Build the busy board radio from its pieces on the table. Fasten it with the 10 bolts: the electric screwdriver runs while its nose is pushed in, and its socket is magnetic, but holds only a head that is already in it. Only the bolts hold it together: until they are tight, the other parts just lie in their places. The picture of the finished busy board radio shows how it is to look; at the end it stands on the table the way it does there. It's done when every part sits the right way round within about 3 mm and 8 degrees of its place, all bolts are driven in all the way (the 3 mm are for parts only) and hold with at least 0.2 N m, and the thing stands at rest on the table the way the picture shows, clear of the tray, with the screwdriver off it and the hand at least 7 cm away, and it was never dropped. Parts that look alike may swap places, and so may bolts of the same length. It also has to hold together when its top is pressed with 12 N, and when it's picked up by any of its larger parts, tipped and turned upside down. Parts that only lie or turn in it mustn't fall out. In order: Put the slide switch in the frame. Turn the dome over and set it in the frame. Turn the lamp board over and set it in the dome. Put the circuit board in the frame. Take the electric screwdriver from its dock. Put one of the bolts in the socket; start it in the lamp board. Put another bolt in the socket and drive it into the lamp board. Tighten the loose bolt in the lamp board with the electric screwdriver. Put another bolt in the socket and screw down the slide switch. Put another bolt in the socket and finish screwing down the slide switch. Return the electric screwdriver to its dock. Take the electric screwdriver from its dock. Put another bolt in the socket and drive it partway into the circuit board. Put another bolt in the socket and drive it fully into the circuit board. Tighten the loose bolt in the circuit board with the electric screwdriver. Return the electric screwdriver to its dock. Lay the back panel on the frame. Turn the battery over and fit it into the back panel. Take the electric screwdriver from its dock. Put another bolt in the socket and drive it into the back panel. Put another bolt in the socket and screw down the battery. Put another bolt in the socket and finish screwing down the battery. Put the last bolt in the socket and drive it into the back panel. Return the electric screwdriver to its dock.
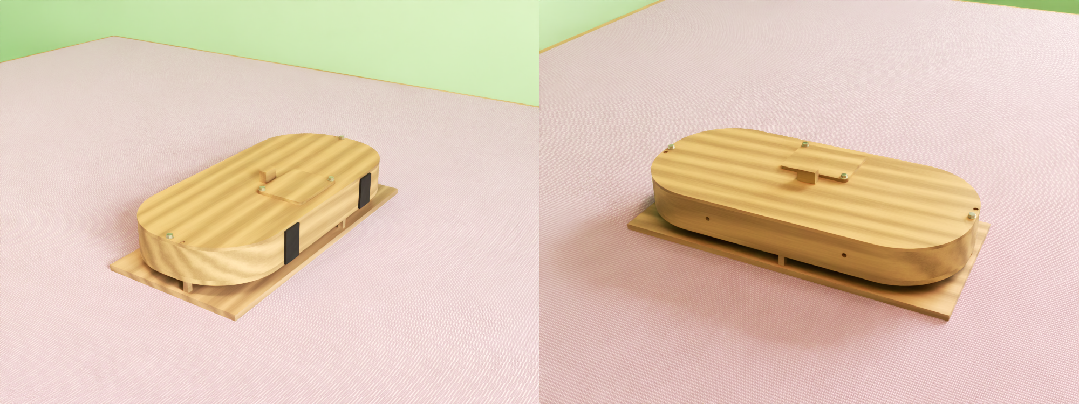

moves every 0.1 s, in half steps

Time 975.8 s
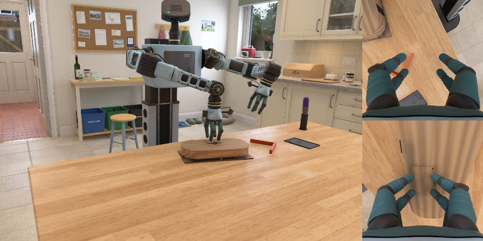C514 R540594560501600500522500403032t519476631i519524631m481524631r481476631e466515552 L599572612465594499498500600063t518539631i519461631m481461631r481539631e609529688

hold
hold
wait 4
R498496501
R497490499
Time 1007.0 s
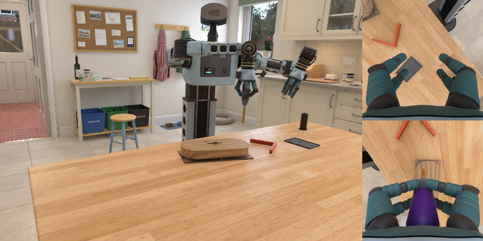C514 R576551568500600499523499403006t519489608i519512608m481514609r481487608e503498594 L645552623466594506519500598063t518539631i519461631m481461631r481539631e671525692

hold
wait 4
Lt500504501i500495501m500495501r500505501
Lt500513502i500486502m500486502r500514502
Lt500522501i500478501m500478501r500522501
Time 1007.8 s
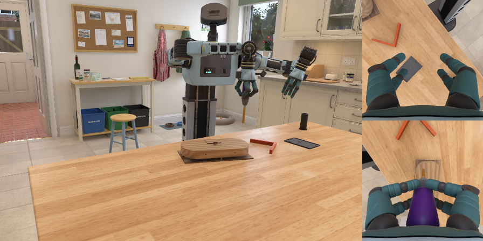C514 R576551568500600499523499403006t519489608i519512608m481514609r481487608e503498594 L645552623466594506519500598071t518544632i519457632m481457632r481543632e671525692

Lt500522499i500477499m500477499r500523499
Lt500515498
hold
hold
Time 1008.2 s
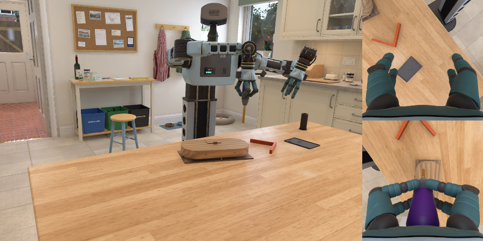C514 R576551568500600499523499403006t519489608i519512608m481514609r481487608e503498594 L645552623466594506519500598112t518566631i519435631m481435631r481565631e671525692

Lr500502500
Lt500499500i500501500m500501500r500499500
L500502500501498497500t500488500i500512500m500512500r500487500
L507510496503494496500r500488500
L517526490502484492500t500489500i500511500m500512500r500488500
L529544482505474488500t500489500i500510500m500511500r500489500
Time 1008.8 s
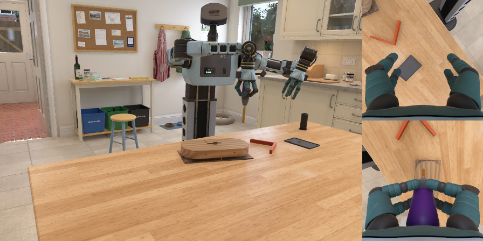C514 R576551568500600499523499403006t519489608i519512608m481514609r481487608e503498594 L646553623467594506517499599095t518555631i519444632m481444631r481555631e671525691

L539564476506464483500t500489498i500511500m500511498r500489498
L549578468508454477500t500489494i500511497m500511494r500489494
L556588464506448474500t500487486i500510491m500512487r500488487
L559594462505444472500t500484483i500513485m500516483r500484483
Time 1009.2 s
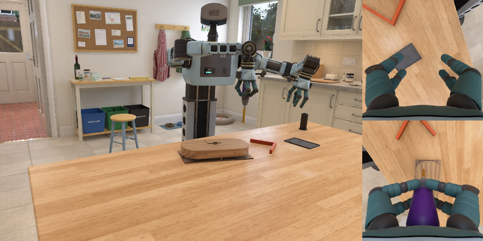C514 R576551568500600499523499403006t519489608i519512608m481514609r481487608e503498594 L655566617477597504491494599067t518540626i519457629m481459627r481541627e670528690

L561598461503444473500t500487486i500515483m500514485r500486485
L560598460501444474500t500490490i500513486m500511489r500489489
L556590461500448475500t500492495i500509490m500509493r500491493
L548580466498452476500t500491497i500508494m500508496r500492496
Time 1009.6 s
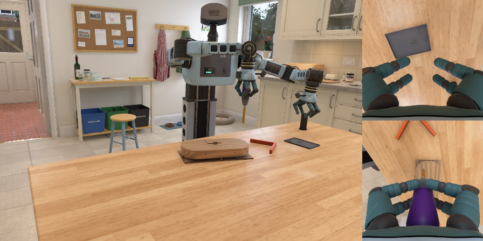C514 R576551568500600499523499403006t519489608i519512608m481514609r481487608e503498594 L666583610490599502458494591037t518525611i519472612m481473612r481527611e668533685

L537562477498462480500t500491499i500508497m500509498r500491498
L526544485497474486500i500510498m500509499r500491499
L514526492497484490500t500495499i500512499m500506499r500494499
Lt500495499i500506499m500506499r500494499
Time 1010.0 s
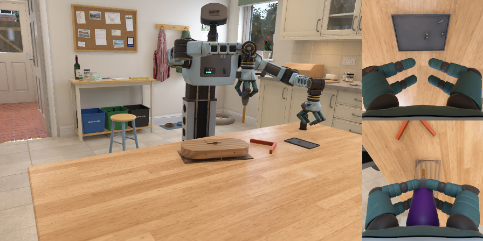C514 R576551568500600499523499403006t519489608i519512608m481514609r481487608e503498594 L672592607499600500442499582018t518516609i519482609m481483609r481517609e666536683

Lt500496500i500505500m500505500r500495500
Lt500498499i500502498m500503498r500497498
Lt500495497i500508495m500508495r500492495
Lt500491494i500513491m500513491r500487491
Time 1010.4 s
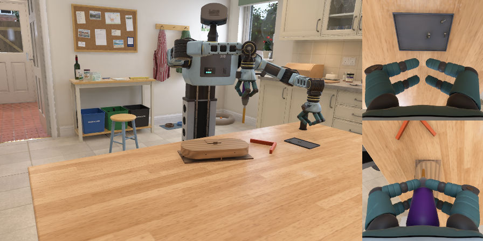C514 R576551568500600499523499403006t519489608i519512608m481514609r481487608e503498594 L672593606500600500441500581008t518512608i519488608m481488608r481512608e666536683

Lt500492495
Lt500503503i500496504m500496504r500504504
Li500493506
hold
